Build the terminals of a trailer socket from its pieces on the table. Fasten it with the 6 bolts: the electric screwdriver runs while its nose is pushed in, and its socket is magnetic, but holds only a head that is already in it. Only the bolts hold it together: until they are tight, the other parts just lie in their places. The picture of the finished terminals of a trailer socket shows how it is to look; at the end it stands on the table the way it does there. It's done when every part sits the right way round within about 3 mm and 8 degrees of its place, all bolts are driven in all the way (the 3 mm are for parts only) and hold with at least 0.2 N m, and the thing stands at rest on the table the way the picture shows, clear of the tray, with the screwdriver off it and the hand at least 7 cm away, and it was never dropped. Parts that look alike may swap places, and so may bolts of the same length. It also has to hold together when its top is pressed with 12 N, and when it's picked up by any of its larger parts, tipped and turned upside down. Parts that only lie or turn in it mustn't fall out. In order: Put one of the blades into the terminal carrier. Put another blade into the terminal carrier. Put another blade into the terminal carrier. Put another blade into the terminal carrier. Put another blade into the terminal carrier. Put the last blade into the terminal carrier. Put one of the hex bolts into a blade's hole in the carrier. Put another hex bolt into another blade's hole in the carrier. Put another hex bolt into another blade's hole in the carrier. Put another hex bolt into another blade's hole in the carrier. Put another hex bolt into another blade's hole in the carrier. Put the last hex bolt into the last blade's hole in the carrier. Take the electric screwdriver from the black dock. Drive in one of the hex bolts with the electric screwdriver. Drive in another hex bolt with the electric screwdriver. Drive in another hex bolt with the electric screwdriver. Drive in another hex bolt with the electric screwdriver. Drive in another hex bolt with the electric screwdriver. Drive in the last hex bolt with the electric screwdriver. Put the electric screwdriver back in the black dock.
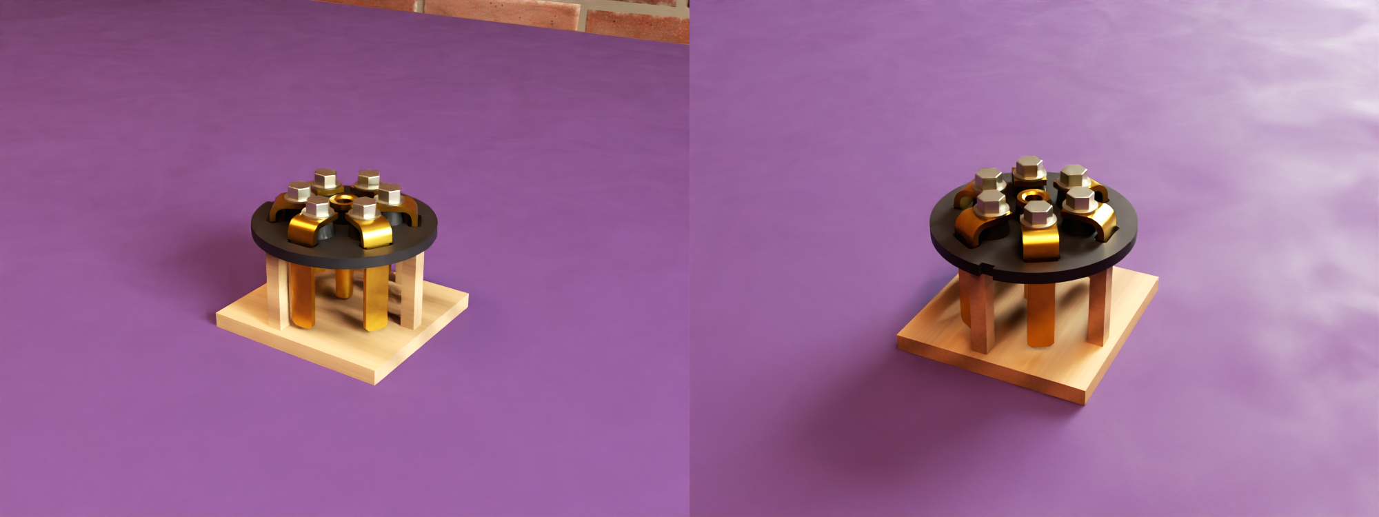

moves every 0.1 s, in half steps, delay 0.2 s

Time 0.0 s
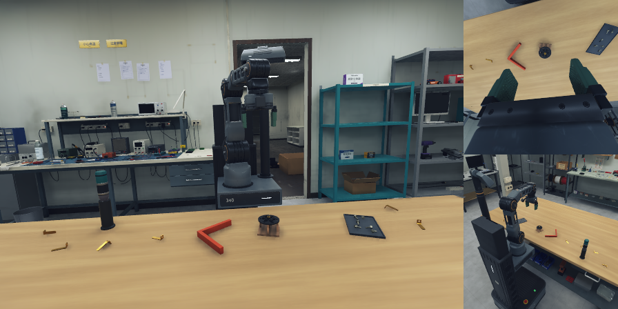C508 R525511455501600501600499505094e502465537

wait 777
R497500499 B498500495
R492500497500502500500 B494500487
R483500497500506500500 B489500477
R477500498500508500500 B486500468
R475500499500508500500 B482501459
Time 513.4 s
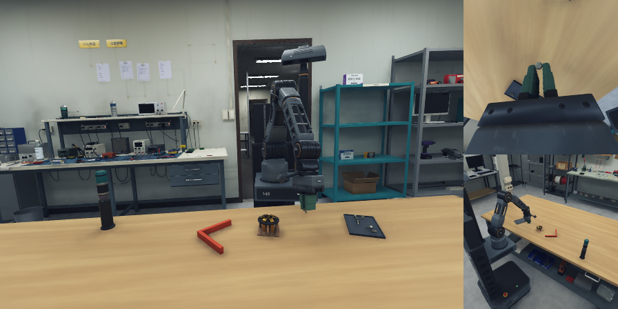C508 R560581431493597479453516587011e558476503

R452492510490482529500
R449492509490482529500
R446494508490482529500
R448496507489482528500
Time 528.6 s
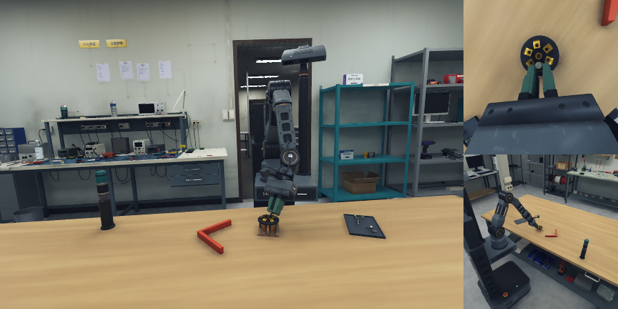C508 R532583430460581456426500567011e553475504

hold
hold
hold
hold
hold
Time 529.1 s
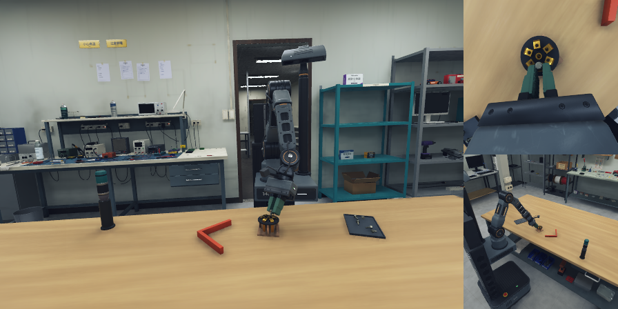C508 R532583430460581456426500567011e553475504

hold
R500498500
R500494500
R500492500
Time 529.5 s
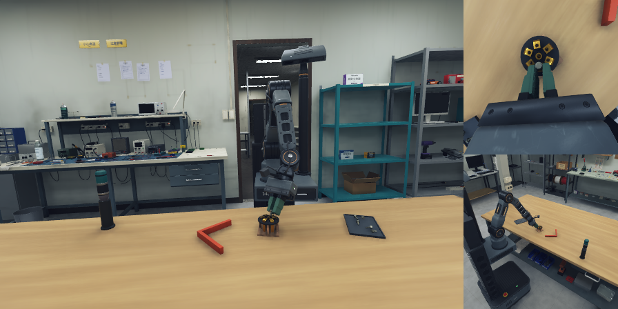C508 R532583430460581456426500567011e553475504

R500494500
R502498504
R507498510
R510500511
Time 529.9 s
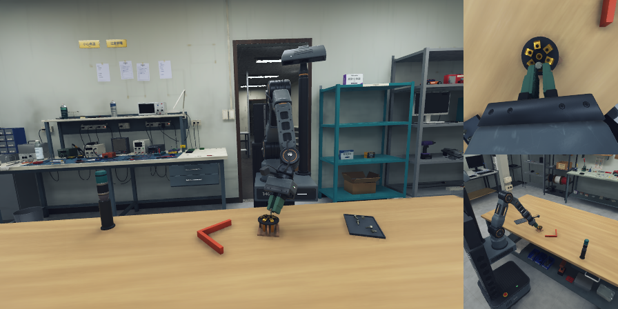C508 R532582430460581456426500567011e553475505

R508500507
R504500505
R502500504502500499500
R501500502
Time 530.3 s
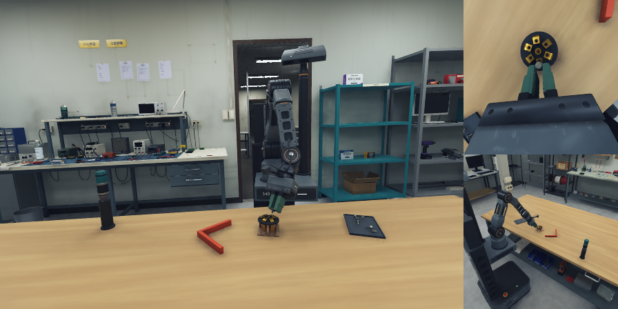C508 R533582431460581456426500567011e554474506

hold
hold
hold
hold
hold
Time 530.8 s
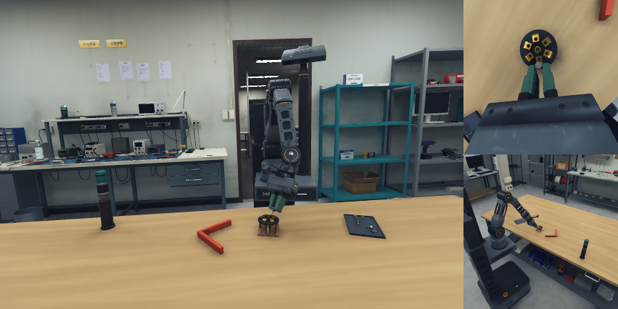C508 R534581432461581457426500567011e554474506

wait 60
R497500499
R496502495
R495502494
R495502494
R495502494
R495500494
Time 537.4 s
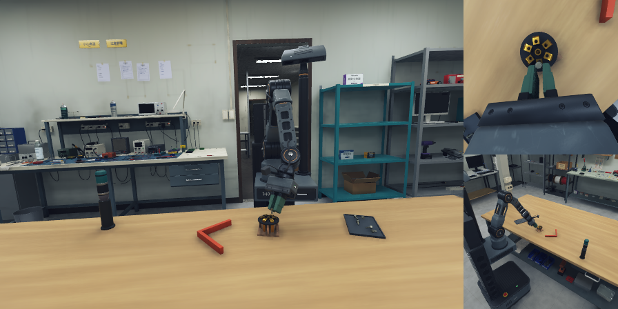C508 R533582431461581457426500567011e554475505

R496500495
R497500499498498501500
hold
R500500500500500500500
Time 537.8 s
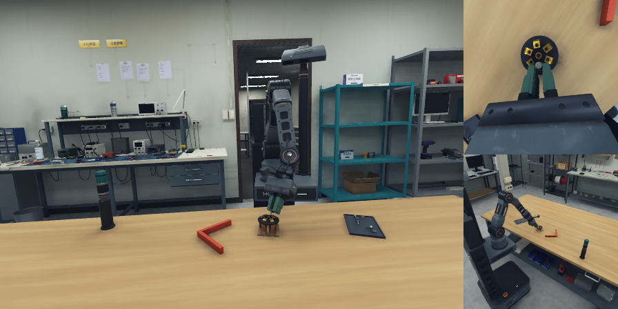C508 R532582430461581457426500567011e553475504

hold
hold
hold
hold
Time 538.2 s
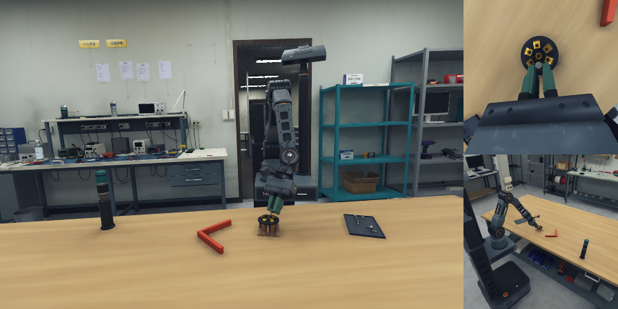C508 R532582430461581456426500567011e553475504

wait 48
R499502498
hold
R500502500
R500502500
R500504500
hold
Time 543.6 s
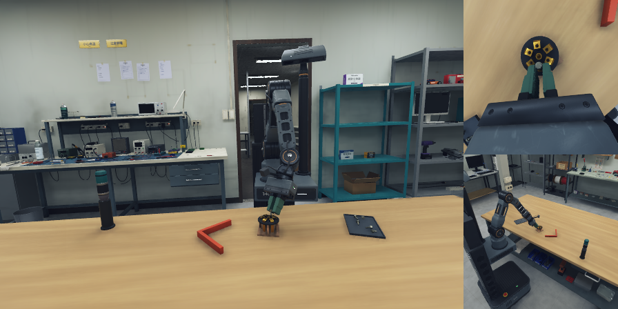C508 R532582430461581456426500567011e553475504

hold
R500504500
R500506500
R500500500
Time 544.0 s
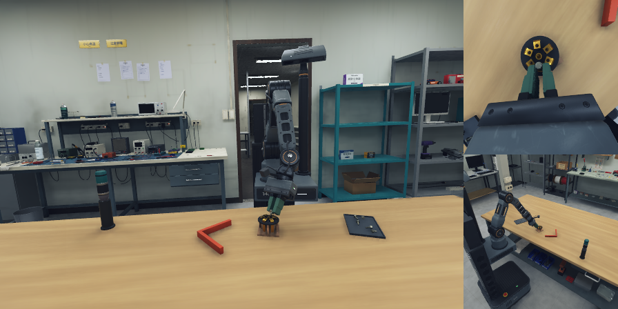C508 R532583430461581456426500567011e553475504

hold
hold
hold
hold
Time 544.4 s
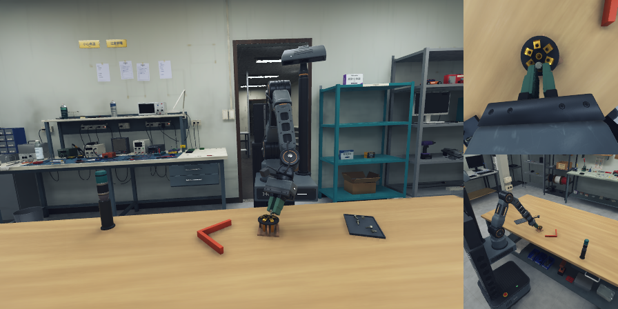C508 R532583430461581456425500567011e553475504

hold
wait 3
R500498500
R500496500
R500494500
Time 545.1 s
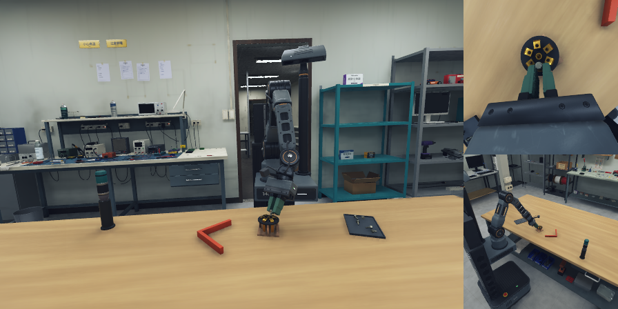C508 R532583430461581456426500567011e553475504

R500494500
R500496500
R501498502
R502500504
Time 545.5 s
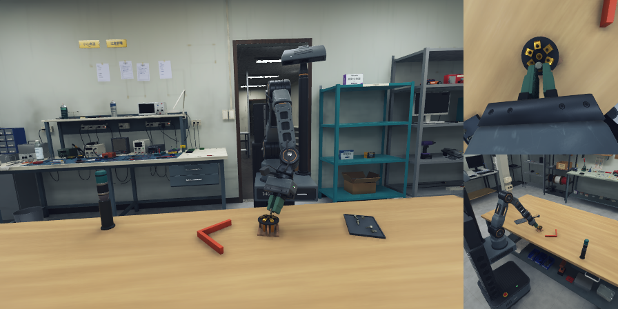C508 R532582430461581456426500567011e553475505

R505500506
R505500506
R505500506
R505500506
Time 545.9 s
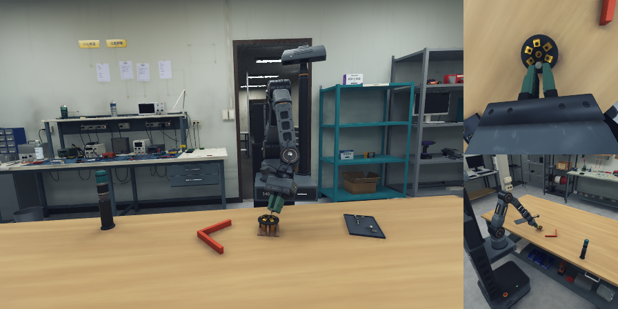C508 R533582431461581456425500567011e553475505

R504500505
R504500503
hold
R501500502
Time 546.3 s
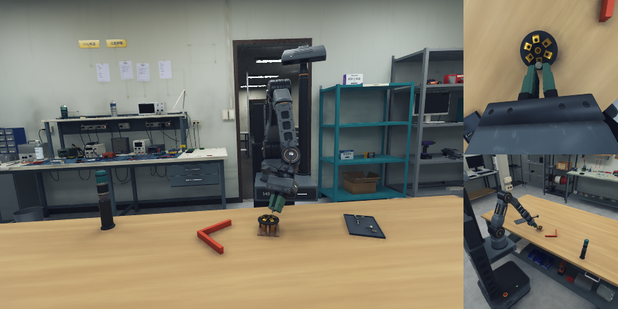C508 R533582432461581456426500567011e554474506

hold
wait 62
R499500498
R498500496
R496500495
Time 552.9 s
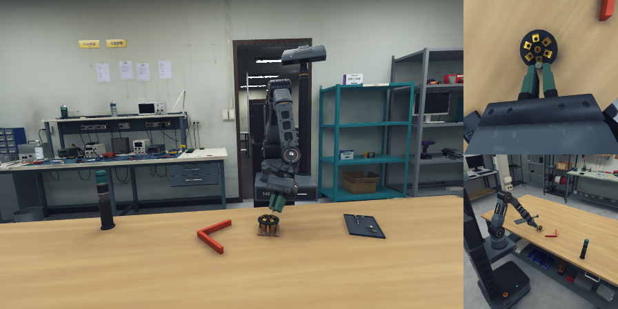C508 R534582432461581456426500567011e554474506

R495502494500502500500
R495502494
R495502494
R496500495
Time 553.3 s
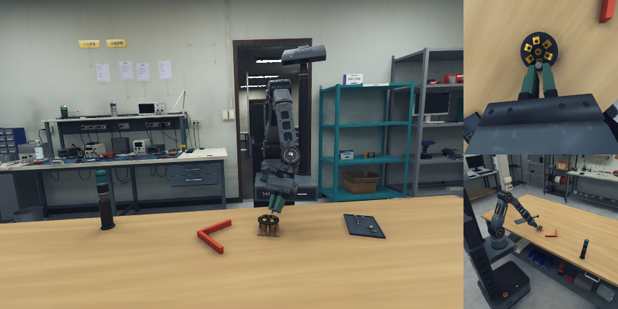C508 R533582431461581457426500567011e554475505

R496500497499500498500
hold
R499500498
hold
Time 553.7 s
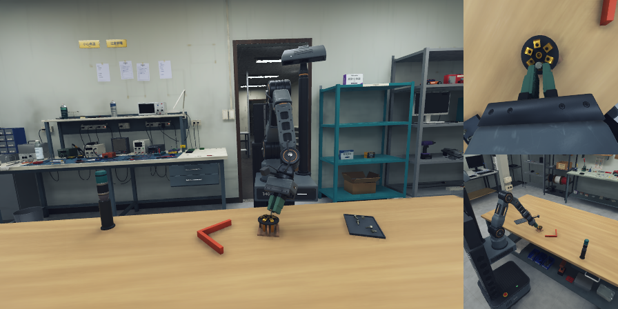C508 R532582430461581457426500567011e553475504

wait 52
R498500501
R499502503
hold
R500502500
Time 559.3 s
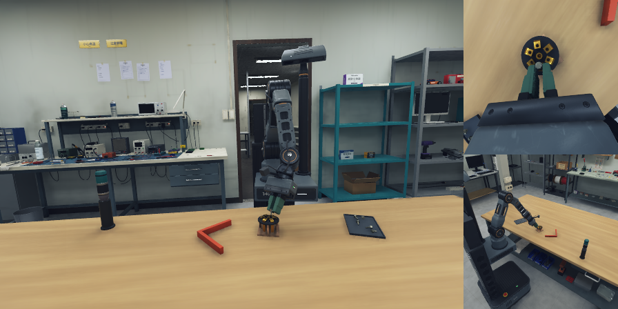C508 R532582430461581457426501567011e553475504

hold
R500502500
R500502500
R500504500
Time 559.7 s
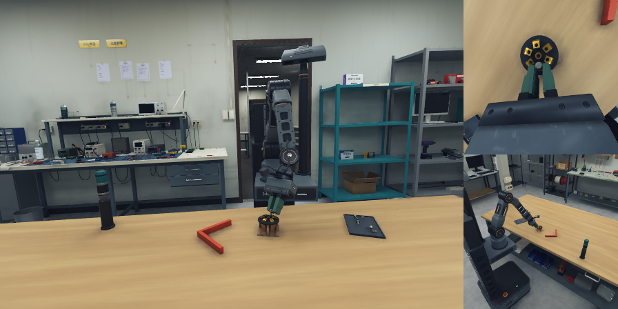C508 R532582430461581457426501567011e553475504

hold
R499504498
R499504498
R500504500
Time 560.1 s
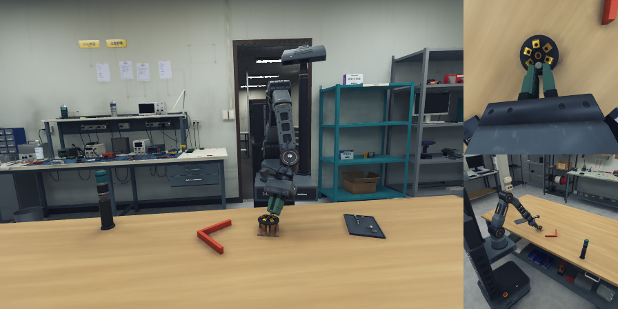C508 R532583430461581457426500567011e553475504

R500504500
R500506500
hold
hold
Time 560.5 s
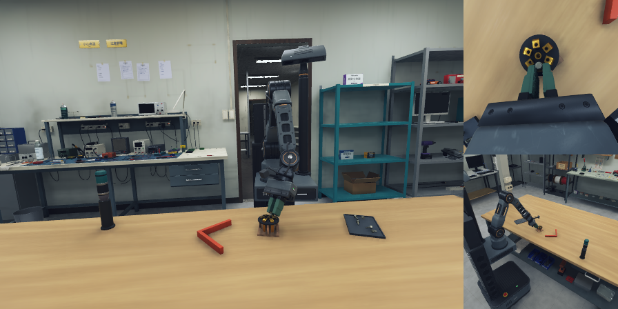C508 R532584430461581456426500567011e553476503

hold
hold
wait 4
R500500500500500500504
hold
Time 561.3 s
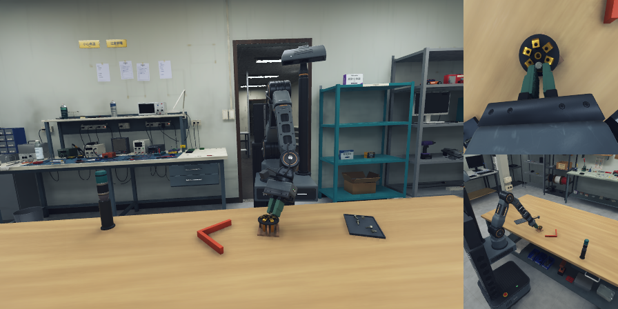C508 R532584430461581456426501567011e553476503

hold
hold
hold
hold
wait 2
